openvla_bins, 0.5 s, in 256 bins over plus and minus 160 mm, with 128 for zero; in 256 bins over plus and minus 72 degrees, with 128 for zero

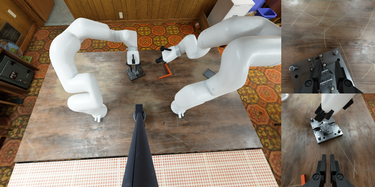R 152 -277 786, -77 27 59, -5 -93 36, 8. L -60 -215 828, 2 87 49, -100 6 -7, 28. Camera 782, 0 -36 -93

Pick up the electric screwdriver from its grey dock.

128 128 128 128 128 128 26 42 128 96 147 114 118 159
